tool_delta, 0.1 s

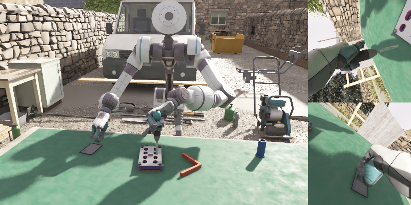R -309 636 1164, -16 97 -19, -31 -23 -92, 0, tips 24 49 133, 28 65 135, 9 55 82. L 21 459 915, 7 40 -91, 100 2 8, 0, tips 84 -118 97, 30 -39 89, 7 -40 73. Base. Camera 689, 0 33 95, 100 0 0

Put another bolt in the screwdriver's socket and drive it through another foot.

R509500488488498485500t500503499i500497499m500500500 L489489493500502500500t498500500i501500493m500495498 B500500500
